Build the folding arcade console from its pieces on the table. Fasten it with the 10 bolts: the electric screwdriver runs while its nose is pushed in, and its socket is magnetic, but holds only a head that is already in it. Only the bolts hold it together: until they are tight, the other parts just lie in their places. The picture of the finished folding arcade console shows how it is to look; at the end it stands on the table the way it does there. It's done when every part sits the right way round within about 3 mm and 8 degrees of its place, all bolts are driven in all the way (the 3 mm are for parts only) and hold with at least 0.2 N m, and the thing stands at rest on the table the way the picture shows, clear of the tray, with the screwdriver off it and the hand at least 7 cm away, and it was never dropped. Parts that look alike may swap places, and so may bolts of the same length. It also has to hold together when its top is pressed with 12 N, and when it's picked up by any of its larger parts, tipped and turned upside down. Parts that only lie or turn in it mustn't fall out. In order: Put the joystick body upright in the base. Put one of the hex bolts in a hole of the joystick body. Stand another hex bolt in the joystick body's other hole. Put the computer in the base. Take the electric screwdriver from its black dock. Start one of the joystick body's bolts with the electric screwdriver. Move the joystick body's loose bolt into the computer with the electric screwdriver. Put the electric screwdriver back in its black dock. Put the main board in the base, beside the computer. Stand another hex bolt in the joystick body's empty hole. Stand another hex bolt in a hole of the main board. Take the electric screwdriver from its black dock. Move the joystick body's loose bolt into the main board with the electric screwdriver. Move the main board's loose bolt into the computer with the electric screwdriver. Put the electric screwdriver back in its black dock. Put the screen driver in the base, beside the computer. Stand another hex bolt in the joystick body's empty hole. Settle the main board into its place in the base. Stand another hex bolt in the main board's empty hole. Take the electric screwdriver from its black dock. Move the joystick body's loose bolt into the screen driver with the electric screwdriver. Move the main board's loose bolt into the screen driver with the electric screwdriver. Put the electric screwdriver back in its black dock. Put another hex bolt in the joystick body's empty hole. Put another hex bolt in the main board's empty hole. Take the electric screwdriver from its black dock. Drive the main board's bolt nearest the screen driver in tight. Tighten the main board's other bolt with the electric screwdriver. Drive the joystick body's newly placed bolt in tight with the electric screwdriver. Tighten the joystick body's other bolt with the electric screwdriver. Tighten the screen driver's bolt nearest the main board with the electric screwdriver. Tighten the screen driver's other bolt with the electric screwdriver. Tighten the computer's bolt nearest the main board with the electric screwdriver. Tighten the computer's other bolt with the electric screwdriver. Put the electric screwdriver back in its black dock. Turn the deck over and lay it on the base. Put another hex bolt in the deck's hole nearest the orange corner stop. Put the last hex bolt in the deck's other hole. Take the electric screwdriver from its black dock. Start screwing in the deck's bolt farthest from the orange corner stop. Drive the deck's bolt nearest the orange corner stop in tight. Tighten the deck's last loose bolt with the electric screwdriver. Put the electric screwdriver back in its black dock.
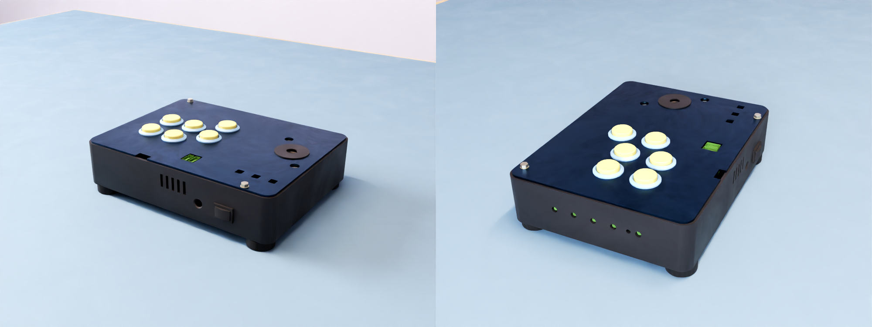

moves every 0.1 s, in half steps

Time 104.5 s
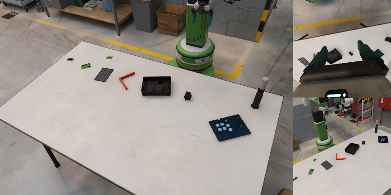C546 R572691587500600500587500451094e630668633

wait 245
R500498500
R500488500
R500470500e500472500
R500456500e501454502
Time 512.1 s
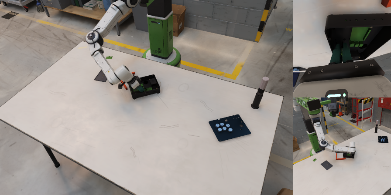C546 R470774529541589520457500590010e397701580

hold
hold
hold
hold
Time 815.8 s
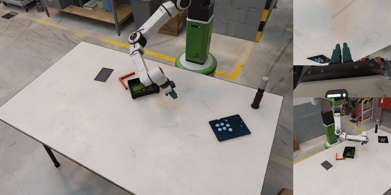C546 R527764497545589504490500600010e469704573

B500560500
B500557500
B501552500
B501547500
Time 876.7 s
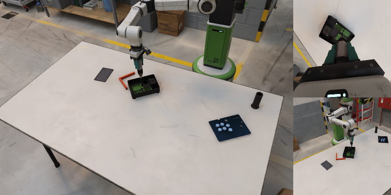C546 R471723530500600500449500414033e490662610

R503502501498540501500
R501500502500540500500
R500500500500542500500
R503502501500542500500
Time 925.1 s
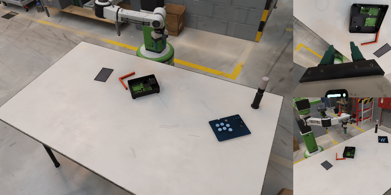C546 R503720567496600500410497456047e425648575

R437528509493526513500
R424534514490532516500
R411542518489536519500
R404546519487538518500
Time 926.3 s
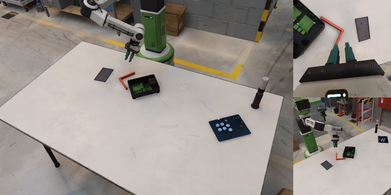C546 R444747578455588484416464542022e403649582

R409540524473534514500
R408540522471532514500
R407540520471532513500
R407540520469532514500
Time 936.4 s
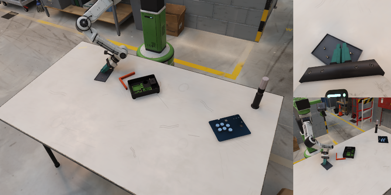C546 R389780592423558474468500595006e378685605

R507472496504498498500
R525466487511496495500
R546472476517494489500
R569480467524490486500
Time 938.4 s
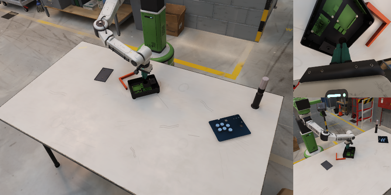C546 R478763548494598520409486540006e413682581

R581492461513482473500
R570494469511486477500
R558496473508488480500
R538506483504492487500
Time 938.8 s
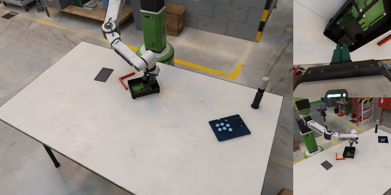C546 R492762542507596528405499530006e426686579

R519514493501496493500
R505512497
hold
hold
hold
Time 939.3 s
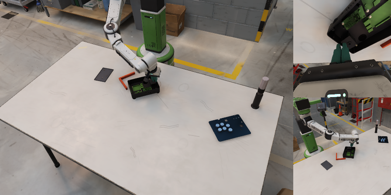C546 R493764541509596528404500529006e429687579

hold
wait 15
R500502500
R500516500
R500528500
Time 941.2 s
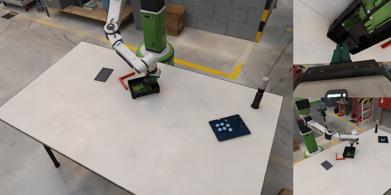C546 R493766541509596528404500529006e430688579

R499528498
R499520498
R499510498
R500504500
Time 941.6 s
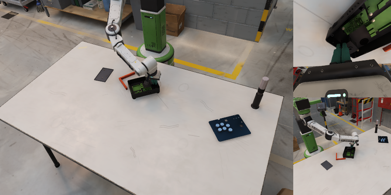C546 R493770541509596528404500529006e431690580

R500502500
R500502500
R500502500
hold
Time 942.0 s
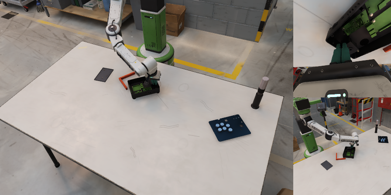C546 R493771541509596528404500529006e431691580

R500502500
hold
hold
R501500502
hold
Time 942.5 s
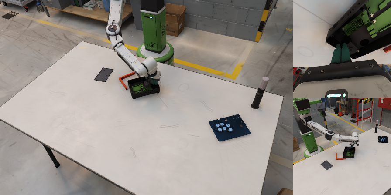C546 R493771541509596528404500529006e432691580

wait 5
R500500500
R500500500500500500504
hold
R500500500
hold
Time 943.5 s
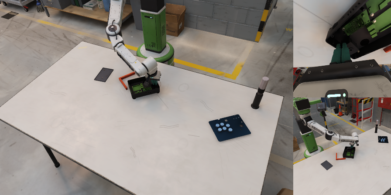C546 R493771541509596528404500529007e432691580

hold
hold
hold
hold
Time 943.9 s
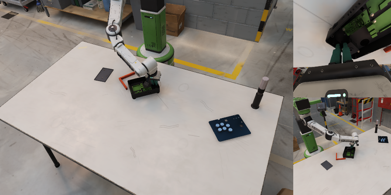C546 R493771541509596528404500529010e432691580

hold
hold
hold
hold
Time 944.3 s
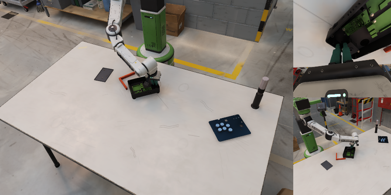C546 R493771541509596528404500529010e432691580

hold
hold
hold
hold
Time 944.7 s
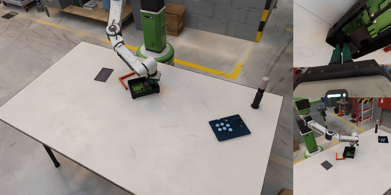C546 R493771541509596528404500529010e432691580

hold
hold
hold
hold
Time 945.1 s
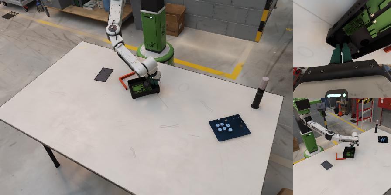C546 R493771541509596528404500529010e432691580

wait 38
R498490501
R498478501
R485466505497502504500
R465462511493504508512
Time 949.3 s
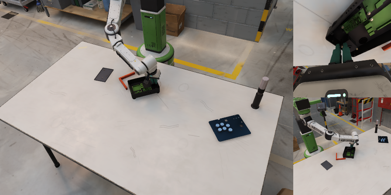C546 R492767541508596527404500529010e429689579

R442472518487508513500
R428492525482510518500
R413506528480512522500
R405508530480514522500
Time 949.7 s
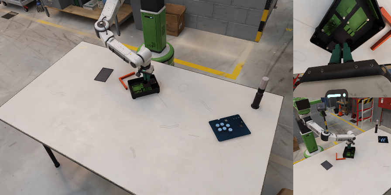C546 R477765546497599514407492537017e413683582

R402506532478514522500
R401506535476514523500
R403506534475512522500e433478527
R402506532474512520500
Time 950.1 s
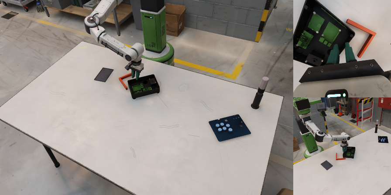C546 R456766553482598497413486548022e397677587

R399506531474514520500
R400508533474514520500
R403510534474514520500
R406508536471514519500
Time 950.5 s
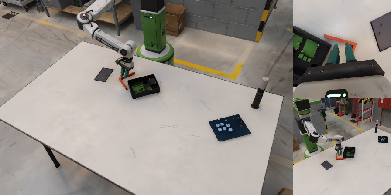C546 R434768560467593481421485560022e385673594

R406508536471512519500
R404510535471512517500
R403510534471512517500
R404508533471512517500
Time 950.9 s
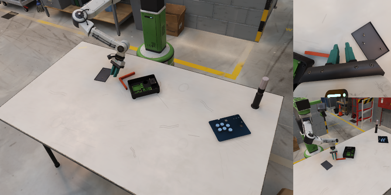C546 R414770567454582465429489569022e375673603

R411506532471510514500e466504540
R419506530475508513500
R430510526479506511500
R443514524482506509500
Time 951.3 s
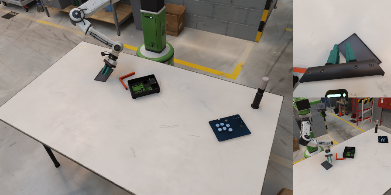C546 R396772574444569454434497575022e368674611

R462516517488504506500e492514515
R480518510493502504500e505508497
R493514504
hold
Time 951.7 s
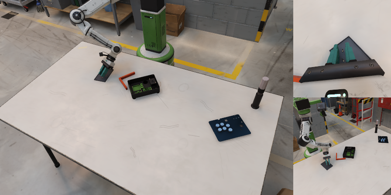C546 R391776576441564451435500576022e368677613

R501502502
hold
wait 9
R501504497500500500492
R500510496e508504489
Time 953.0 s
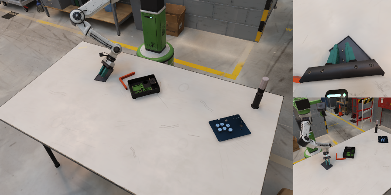C546 R391776576441564451436500576022e368677613

R500514496
R500516496e510504488
R501514497
R500508500500500500496
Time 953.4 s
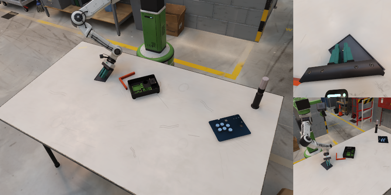C546 R391779575442564451435500576014e370678611

R498504501
Re504498494
R500502500
hold
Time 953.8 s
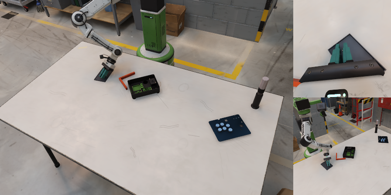C546 R391780575441564451436500576011e371679610

hold
R501502502500500500495
hold
hold
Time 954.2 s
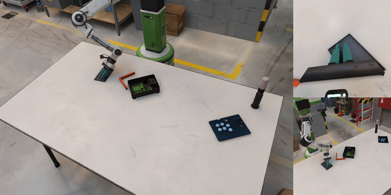C546 R391780575441564451436500577011e371679610

hold
R500502500
R500502500502500499497
hold
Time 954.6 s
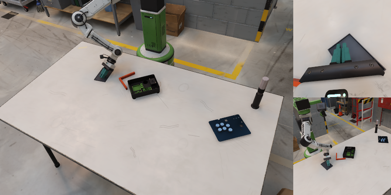C546 R391780575441564451436500577006e371679610

hold
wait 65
R500500500
R502488499
R507474496500500496500
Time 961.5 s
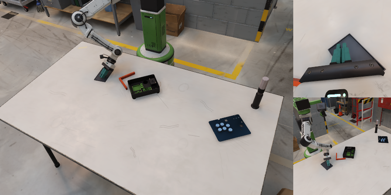C546 R391779575441565451436500576006e371678610

R522468486503502487500
R544472476506504477500e496470497
R562478464508508467500
R578484458509510460500e500482496
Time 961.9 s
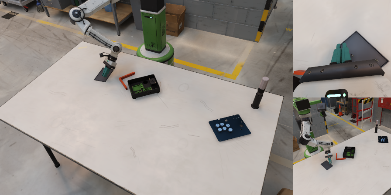C546 R399773570451575455439507579006e369672610

R584484453511512456500
R591484449513512455500
R593486448513514455500e509504491
R594488450515514454500
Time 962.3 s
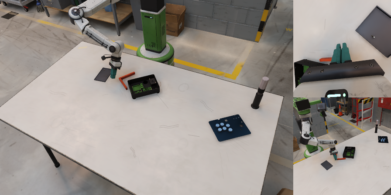C546 R418770560474590466451517585006e370671608

R593488448518516455500
R590490448518516455500
R590488448519516457500
R589488450520516456500
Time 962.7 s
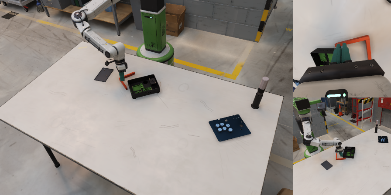C546 R437767549501598481467519593006e375677605

R595488452521514458500
R593490453522516460500
R589492455523514461500
R581492457520514465500
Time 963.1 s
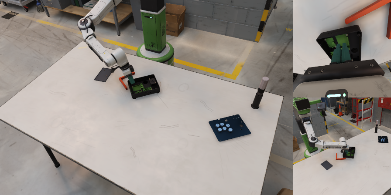C546 R457765538529596496482510598006e385688599

R569492463520512472500
R557496471516508478500
R537504481511506486500
R520514490504504491500
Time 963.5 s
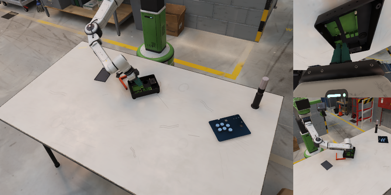C546 R469764532544590504490500599006e395694594

R504512496
hold
R500500500
hold
hold
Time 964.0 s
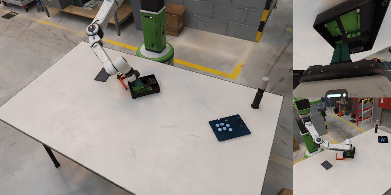C546 R470766531546589504491500600006e396696595

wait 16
R500504500
R498516501
R498526501
R500526500
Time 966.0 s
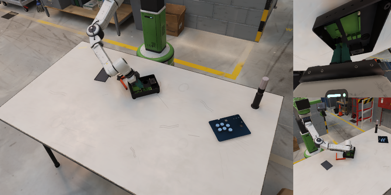C546 R470769531546589504491500600006e397697595

R500522500
hold
R498504501
R499502498
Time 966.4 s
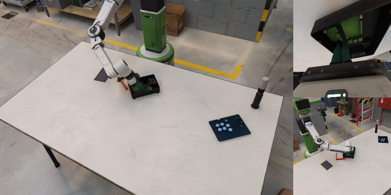C546 R470772531546589504491500600006e398699595

hold
R500502500
hold
hold
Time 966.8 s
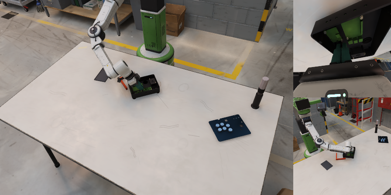C546 R469773531546589504491500600006e399699595

R500502500
hold
R501502502
hold
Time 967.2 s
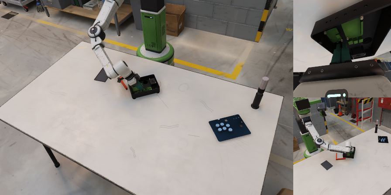C546 R469773531546589504491500600006e399699595

hold
hold
hold
hold
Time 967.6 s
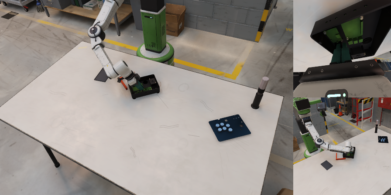C546 R469773531546589504491500600006e399699595

hold
hold
hold
R499500498
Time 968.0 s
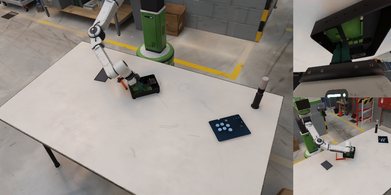C546 R469773531546589504491500600006e399699595

R501500497
R500500496
hold
R498500496
